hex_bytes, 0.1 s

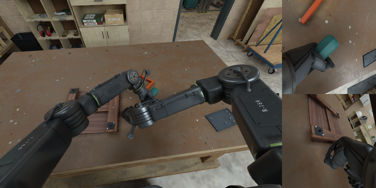R -53 550 299, 10 99 11, -77 1 64, 0, tips 17 34 91, 17 44 91, 5 38 53, -8 36 47, -18 35 43. L 88 522 386, 78 31 -54, 5 -89 -44, 0, tips 14 -39 97, 19 -19 92, 6 -34 63, -8 -32 62, -19 -31 60. Base. Camera 594, 0 76 65, 100 0 0

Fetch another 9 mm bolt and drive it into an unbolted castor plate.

7F08047FE800800800FFF800800800800800800800800800800800800800800800800800800800800800FFF800800800800800800800800800800800800800800800800800800
